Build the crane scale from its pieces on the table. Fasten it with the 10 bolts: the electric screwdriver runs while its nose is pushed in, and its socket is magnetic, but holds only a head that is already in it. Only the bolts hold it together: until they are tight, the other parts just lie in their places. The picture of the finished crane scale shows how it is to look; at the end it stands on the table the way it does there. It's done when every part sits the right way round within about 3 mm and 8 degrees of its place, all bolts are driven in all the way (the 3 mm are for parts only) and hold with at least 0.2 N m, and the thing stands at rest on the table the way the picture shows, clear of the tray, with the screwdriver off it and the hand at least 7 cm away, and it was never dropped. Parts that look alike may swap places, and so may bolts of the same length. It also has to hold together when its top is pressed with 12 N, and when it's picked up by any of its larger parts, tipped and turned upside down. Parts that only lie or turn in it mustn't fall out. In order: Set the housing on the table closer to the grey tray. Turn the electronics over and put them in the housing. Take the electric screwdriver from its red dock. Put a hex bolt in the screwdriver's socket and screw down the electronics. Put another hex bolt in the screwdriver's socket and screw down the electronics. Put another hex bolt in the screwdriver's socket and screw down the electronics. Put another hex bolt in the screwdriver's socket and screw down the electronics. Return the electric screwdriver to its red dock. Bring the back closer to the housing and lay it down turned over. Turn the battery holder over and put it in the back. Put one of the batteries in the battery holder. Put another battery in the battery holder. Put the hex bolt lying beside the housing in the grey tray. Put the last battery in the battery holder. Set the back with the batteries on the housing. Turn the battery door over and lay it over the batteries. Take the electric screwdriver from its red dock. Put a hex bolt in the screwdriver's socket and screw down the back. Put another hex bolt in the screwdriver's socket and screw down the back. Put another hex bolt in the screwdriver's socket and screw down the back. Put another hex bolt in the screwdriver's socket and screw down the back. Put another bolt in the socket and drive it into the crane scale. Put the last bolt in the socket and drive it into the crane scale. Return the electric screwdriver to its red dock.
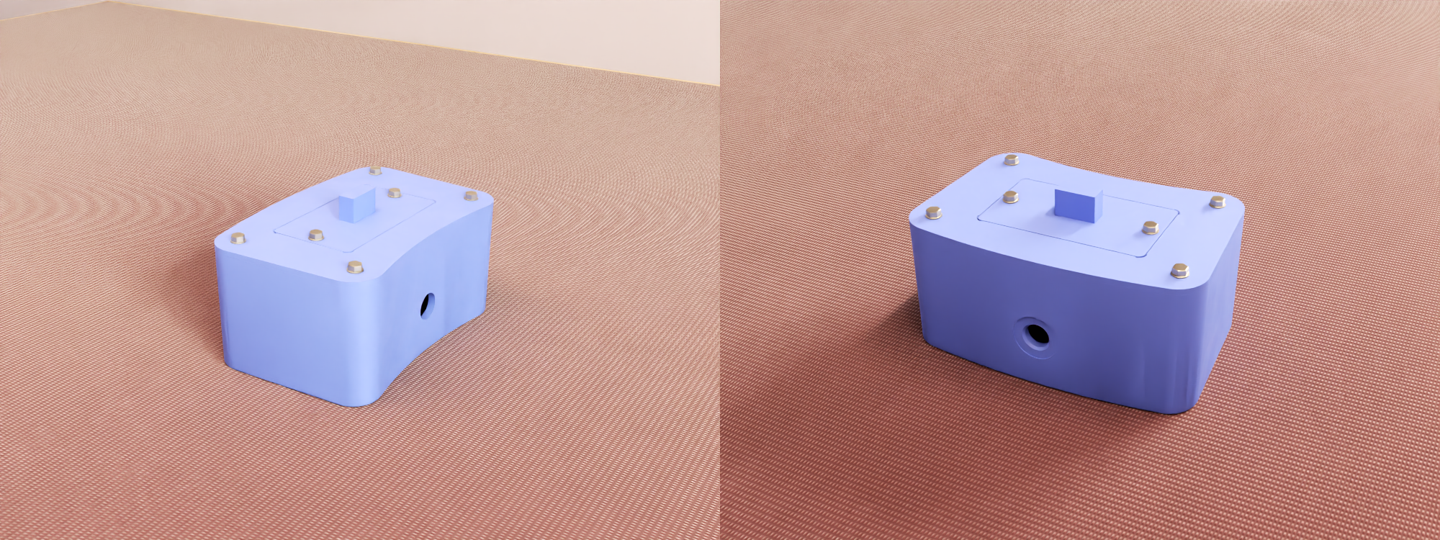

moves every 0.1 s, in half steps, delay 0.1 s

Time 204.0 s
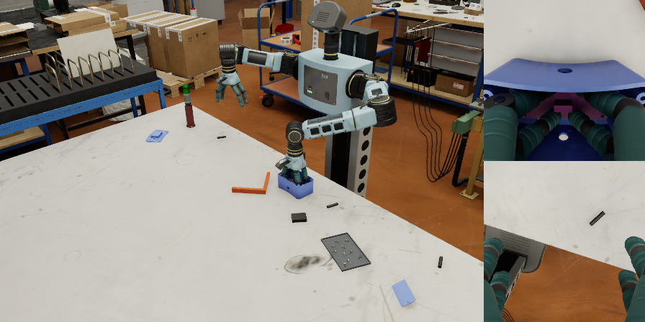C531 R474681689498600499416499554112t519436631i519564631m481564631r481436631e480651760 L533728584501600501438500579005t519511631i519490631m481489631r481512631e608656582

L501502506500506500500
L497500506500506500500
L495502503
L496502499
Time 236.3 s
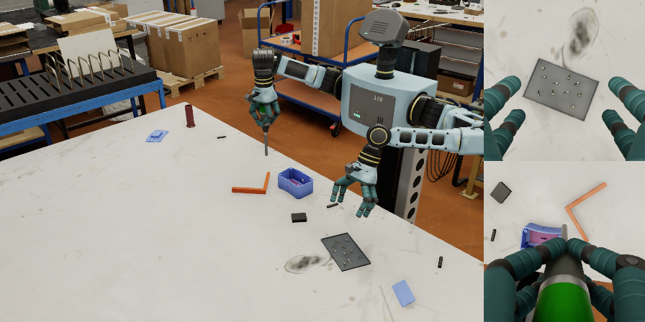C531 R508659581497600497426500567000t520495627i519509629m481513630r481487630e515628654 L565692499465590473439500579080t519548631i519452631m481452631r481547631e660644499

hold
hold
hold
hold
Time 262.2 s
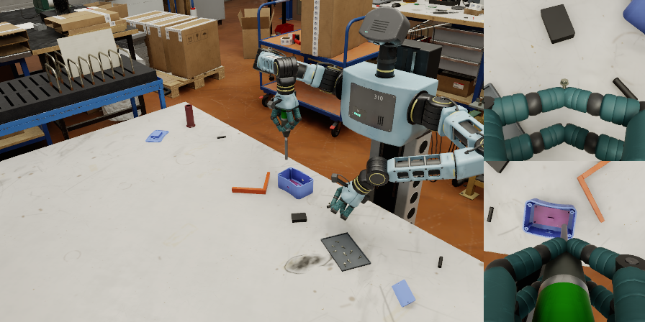C531 R527670590498600498426499567000t520495626i519509629m481512630r481487630e514631663 L560718530452583529536488593000t519504608i519495608m481495608r481505608e660655498

L482482541510526532500t500496497i500507494m500507494r500493494
L480482539510526532500t500498499i500504497m500504497r500496497
R505496493498500500500 L481482537508526532500t500499499i500503498m500503498r500497498
R511494476497500495500 L477480536508526534500
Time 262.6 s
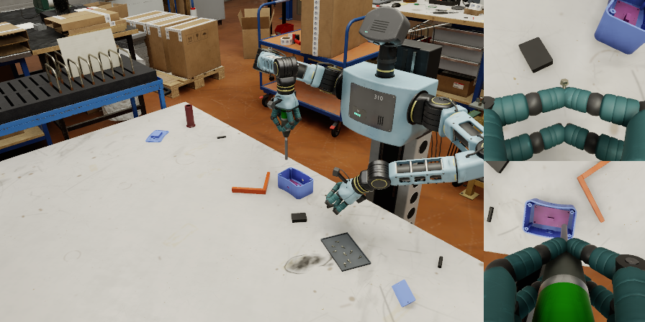C531 R527670590498600498426499567000t520495626i519509629m481512630r481487630e514631663 L557716537444572541551491586000t519504608i519495608m481494608r481506608e661657498

R517492456493500493500 L477482536510524534500
R522488441490500490500 L474484538510524532500m500504498r500496498
R523486433488500488500 L474488540512520531500
R526486430488500488500 L467490545515514529500
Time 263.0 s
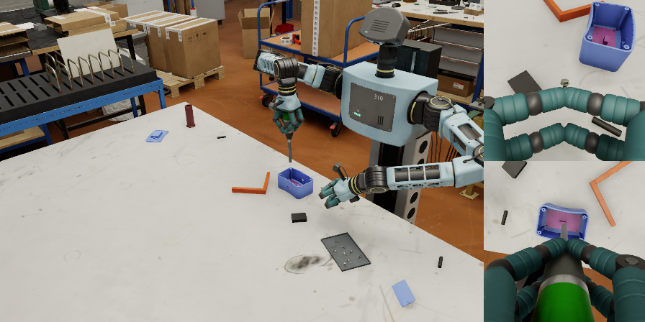C531 R529668583502600495426505567000t520495626i519509629m481512630r481487630e514631659 L553713543439559553563497577000t519504608i519496608m481494609r481506609e660661499

R526486428486500487500 L462494548519506528500
R526488428486500487500 L456498549521502527500t500498499
R525490432486500487500 L454500548522500525500
R524492437488500488500 L454502546520500522500m500505497r500495497
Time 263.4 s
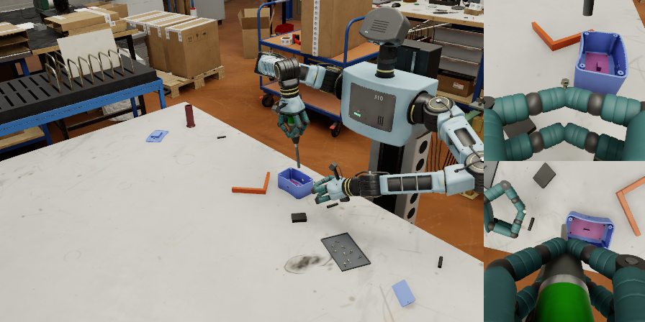C531 R533667571509599488427514567000t520495626i519509629m481512630r481487630e514631650 L546712550434544561567499574000t519505608i519496608m481494609r481506609e656668499

R522494451490500490500 L462502537517498520500t500497498i500504497m500506496r500494496e477566516
R516494470e508498479 L477502524
Lt500496497i500505496m500507495r500493495
R505496497 Li500506496
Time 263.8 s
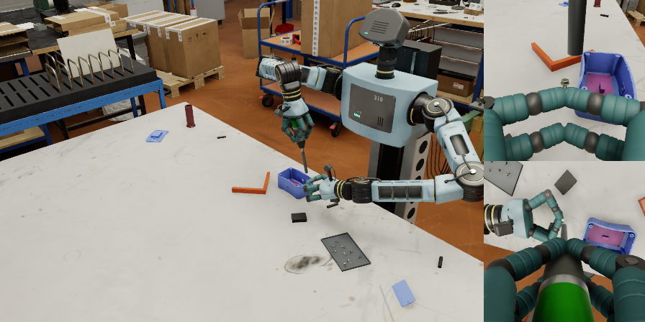C531 R536666563514598484428521566000t520495626i519509629m481512630r481487630e515632644 L541712555430532564567499574000t519505608i519496608m481494609r481506609e652678501

Li500506495m500508494r500492494
Li500506496m500507495r500493495
Lm500508494
Lt500496497i500507495r500492494
Lt500495496m500509493r500491493
Li500508494
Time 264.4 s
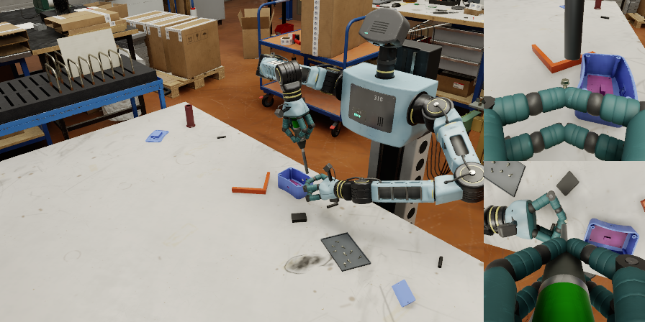C531 R536666562514598483428522566000t520495626i519509629m481512630r481487630e516631644 L540712556429531564567499574000t519505608i519496608m481495609r481506609e652679502

hold
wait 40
L502498502
L505490505
L506480509e504498499
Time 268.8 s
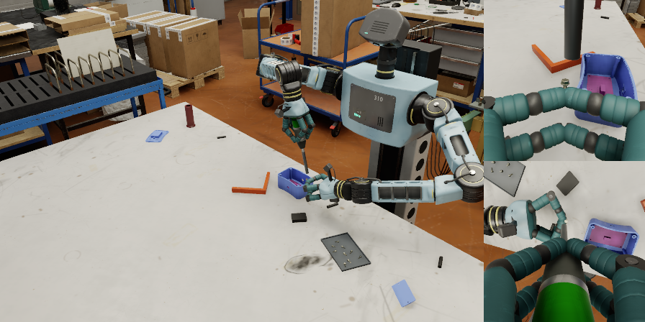C531 R536666562514598483428522566000t520495626i519509629m481512630r481487630e516631644 L541712556430531564567499574000t519504608i519496608m481495609r481505609e652679502

L506476509
L505478507
L503484505
hold
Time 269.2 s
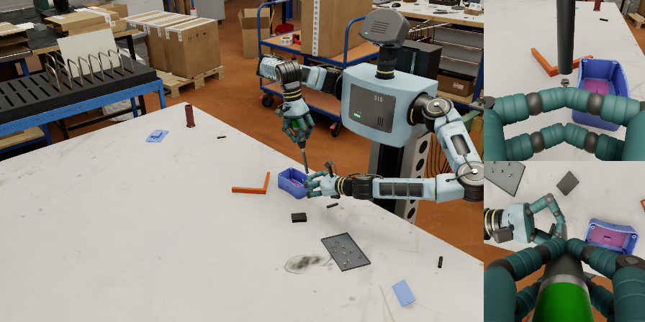C531 R536666562514598483428522566000t520495626i519509629m481512630r481487630e516631644 L541709557429531563567499575000t519504608i519496608m481495609r481505609e653678501

L502494502
hold
hold
hold
hold
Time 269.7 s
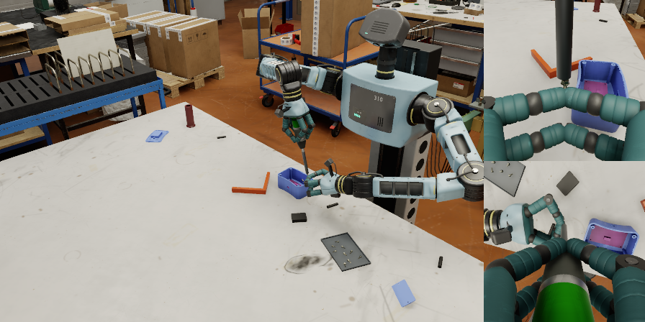C531 R536666562514598483428522566000t520495626i519509629m481512630r481487630e516631644 L541708557429531564567499574000t519504608i519496608m481495609r481505609e653677501

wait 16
R501498504
R503500505
R503502505
R504504503
R502506502
R502506502
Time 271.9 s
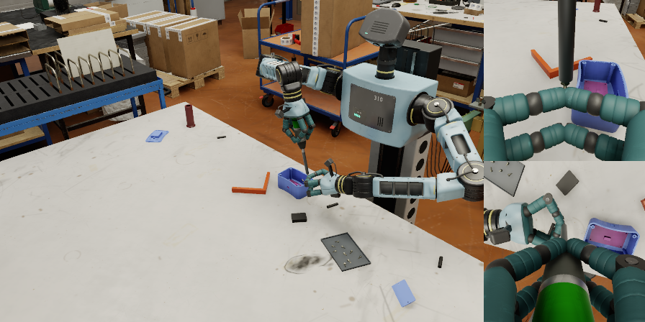C531 R536667563514598483428522566000t520495626i519509629m481512630r481487630e516632644 L541708557429531564567499574000t519504608i519496608m481495609r481505609e653677501

hold
R502500500
hold
hold
